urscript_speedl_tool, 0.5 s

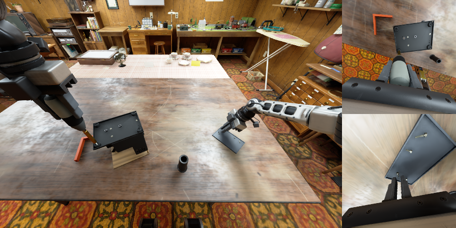R 303 537 396, -39 92 5, -13 0 -99, 11. L -262 206 202, 0 100 0, 100 0 9, 37. Base. Head 0 46. Camera 564, 0 72 70, 100 0 0

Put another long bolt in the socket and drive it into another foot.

speedl(in_tool([0.006, 0.001, 0.015, 0.00, -0.02, 0.00]), a=5) # right
rq_move(230) # right
speedl(in_tool([-0.002, 0.001, 0.002, 0.00, 0.00, 0.00]), a=5) # left
rq_move(193) # left
set_base([0.000, 0.000, 0.000])
set_head([0.00, 0.00])
